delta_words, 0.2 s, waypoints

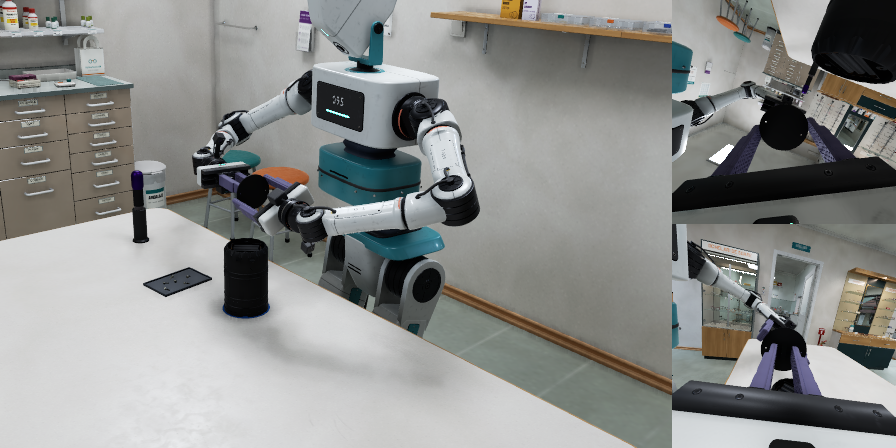R -187 526 1631, 56 0 -83, -83 -1 -56, 26. L -176 525 1615, -57 1 82, -71 50 -50, 85. Base. Camera 805, 1 35 94, 100 -4 0

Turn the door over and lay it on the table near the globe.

R right 0 close 26 L right 0 close 10 B500500500
